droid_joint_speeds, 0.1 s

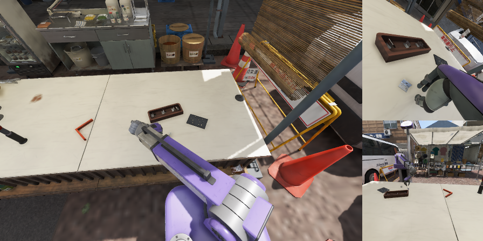R joints -42 73 105 -38 -79 104, 545 292 807, -1 -1 -100, 61 -80 0, 14, tips 15 33 122, 24 62 123, 6 62 122, -9 31 78, -19 32 71. Torso joints 683. Base. Head -5 54. Camera 29 166 1653, 59 -5 -81, -9 -100 0

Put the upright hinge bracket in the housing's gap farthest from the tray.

[0.02, 0.01, 0.020, 0.00, 0.00, -0.02, 0.86, 0.000, 0.000, 0.000, 0.000, 0.000, 0.000, 0.000, 0.000, 0.000, 0.000, 0.000, 0.000, 0.000, 0.000, 0.000, 0.000, 0.000, 0.000, 0.00, 0.00, 0.00]
